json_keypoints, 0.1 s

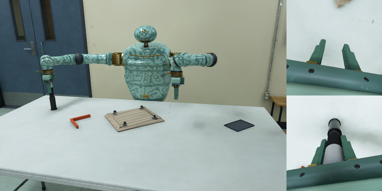R 484 -628 144, 0 0 -100, -97 -25 0, 31. L 542 272 168, 1 1 -100, -100 0 -1, 40. Base. Camera 1810 373 578, -93 -22 -30, -23 97 -2
{"right": {"points": [484.2, -628.1, 264.0, 509.0, -621.7, 144.0, 459.6, -634.5, 144.0]}, "left": {"points": [541.3, 270.8, 288.4, 512.5, 271.8, 168.2, 572.1, 272.0, 168.6]}, "base": [0.0, 0.0, 0.000]}

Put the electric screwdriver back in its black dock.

{"right": {"points": [484.1, -627.5, 261.6, 493.7, -624.9, 141.6, 474.4, -629.9, 141.6]}, "left": {"points": [541.0, 271.2, 288.4, 512.3, 272.2, 168.2, 571.9, 272.4, 168.7]}, "base": [0.0, -0.2, 0.000]}
